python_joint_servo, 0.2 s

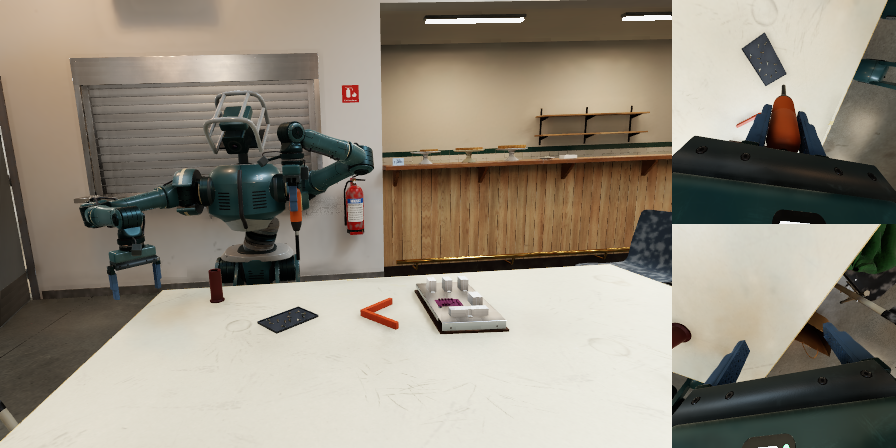R joints 78 50 -79 96 -97 93 1, 485 -251 105, 0 0 -100, 71 -71 0, 104. L joints 115 44 -90 94 -70 105 -40, 452 208 321, -1 0 -100, -100 5 0, 34. Torso joints 327. Base. Camera 1586 261 467, -98 6 -18, 6 100 -4
right.servo_j([1.366, 0.867, -1.381, 1.683, -1.698, 1.616, 0.018])
right.gripper.move(0.104)
left.servo_j([2.001, 0.763, -1.566, 1.649, -1.226, 1.840, -0.690])
left.gripper.move(0.034)
torso.move(0.327)
base.move(0.000, 0.000, 0.000)

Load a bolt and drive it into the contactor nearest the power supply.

left.servo_j([2.002, 0.763, -1.565, 1.648, -1.225, 1.841, -0.691])
left.gripper.move(0.000)
base.move(0.001, 0.022, 0.000)
